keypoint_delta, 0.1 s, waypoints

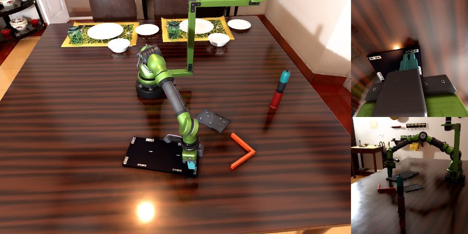R 64 831 571, 10 99 -2, -17 0 -99, 5. Camera 865, 0 70 71, 100 0 0

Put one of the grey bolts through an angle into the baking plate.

R501500500496501495498501505
